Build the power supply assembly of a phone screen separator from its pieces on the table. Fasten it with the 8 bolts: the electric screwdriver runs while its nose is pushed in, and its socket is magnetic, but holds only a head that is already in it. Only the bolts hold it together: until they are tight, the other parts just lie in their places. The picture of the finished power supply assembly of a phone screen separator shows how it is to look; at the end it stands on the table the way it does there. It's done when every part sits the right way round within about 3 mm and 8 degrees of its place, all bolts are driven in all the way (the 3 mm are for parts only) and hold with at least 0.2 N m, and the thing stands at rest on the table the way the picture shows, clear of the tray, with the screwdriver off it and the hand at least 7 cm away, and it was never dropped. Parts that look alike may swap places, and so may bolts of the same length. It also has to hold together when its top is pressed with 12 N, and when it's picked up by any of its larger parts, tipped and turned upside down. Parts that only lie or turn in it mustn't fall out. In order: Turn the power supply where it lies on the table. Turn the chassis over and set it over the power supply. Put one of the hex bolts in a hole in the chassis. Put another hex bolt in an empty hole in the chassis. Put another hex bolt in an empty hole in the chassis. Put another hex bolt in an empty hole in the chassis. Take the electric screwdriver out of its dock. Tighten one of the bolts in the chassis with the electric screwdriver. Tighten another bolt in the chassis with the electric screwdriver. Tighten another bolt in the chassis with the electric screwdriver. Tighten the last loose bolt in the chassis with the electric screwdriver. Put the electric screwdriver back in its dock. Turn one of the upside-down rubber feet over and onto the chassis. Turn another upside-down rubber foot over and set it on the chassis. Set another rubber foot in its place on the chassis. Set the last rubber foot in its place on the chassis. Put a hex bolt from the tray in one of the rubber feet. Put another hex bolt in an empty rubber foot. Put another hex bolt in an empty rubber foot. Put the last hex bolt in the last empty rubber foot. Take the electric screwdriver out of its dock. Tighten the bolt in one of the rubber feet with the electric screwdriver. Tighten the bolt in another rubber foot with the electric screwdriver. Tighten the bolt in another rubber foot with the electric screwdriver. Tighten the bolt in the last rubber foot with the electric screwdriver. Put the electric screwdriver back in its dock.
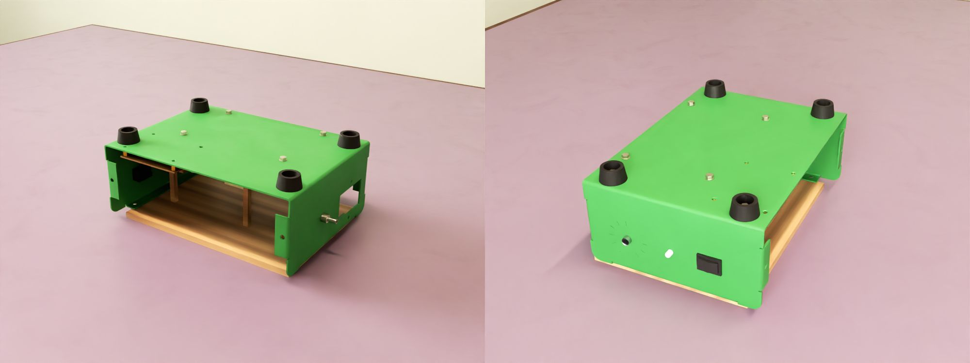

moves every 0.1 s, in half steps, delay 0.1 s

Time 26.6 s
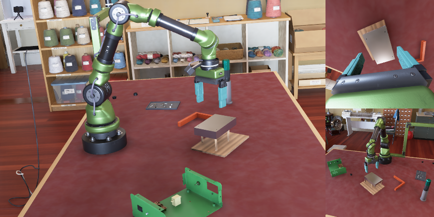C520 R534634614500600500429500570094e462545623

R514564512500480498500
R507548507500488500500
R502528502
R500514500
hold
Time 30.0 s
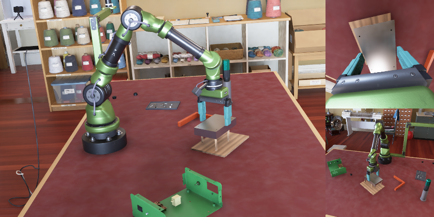C520 R536651617500600500420500560094e471551621

R500518498
R502518500
R502516500
R500514500
R500510500
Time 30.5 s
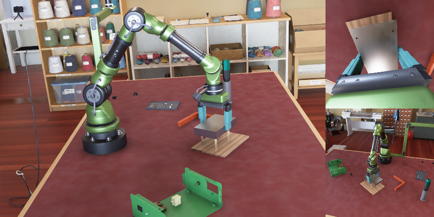C520 R536655617500600500420500560094e473552621

R500508500
hold
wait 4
R500500500500500500460
R500500500500500500460
R500500500500500500460
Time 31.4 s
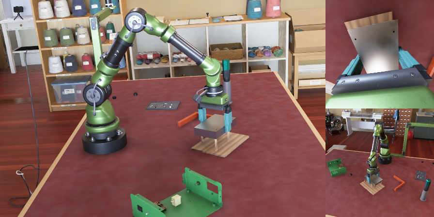C520 R536657617500600500420500560094e474553621

hold
R500500500500500500490
R500500500500500500490
R500500500500500500490
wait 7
R500500500
hold
hold
R500498500
R500496500
R498492500
R498490500
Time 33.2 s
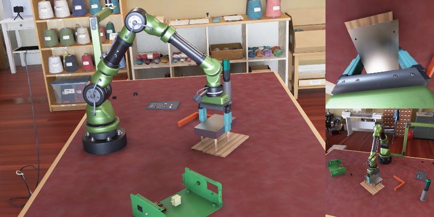C520 R536657617500600500420500560091e474553621

R500486502500506500500
R501484506500512498500
R498486512498520498500
R496482516498528500500
R497484520500532500500
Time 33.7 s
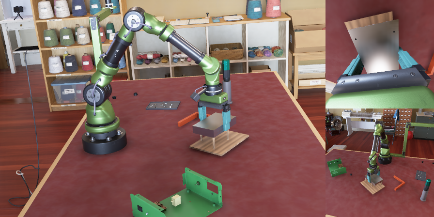C520 R536655618501600500425501567091e473552622

R497490520500534500500
R495496519500536500500
R497494518500536500500
R500494516500536500500
R500492514500534502500
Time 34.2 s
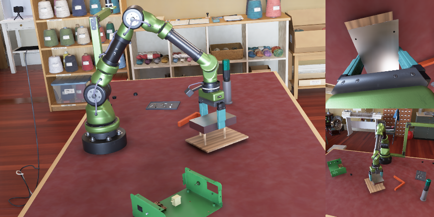C520 R535654623501600500451501587091e472551626

R503492507500534500500
R505494505500536500500
R506494503500536500500
R506494503500536500500
R506494501500534500500
